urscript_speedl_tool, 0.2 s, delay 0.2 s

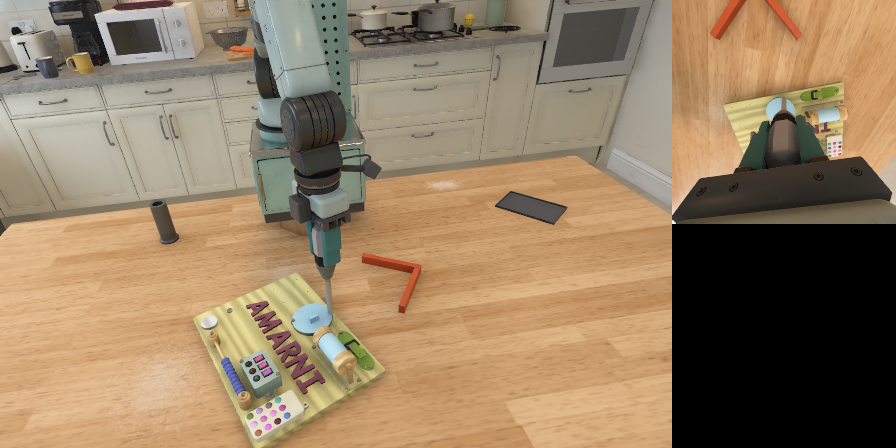R -45 407 550, -1 100 -1, 54 0 -84, 34. Camera 575, -4 54 84, 100 7 0

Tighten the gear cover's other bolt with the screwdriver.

speedl(in_tool([0.000, 0.000, 0.000, 0.00, 0.00, 0.00]), a=5)
rq_move(254)
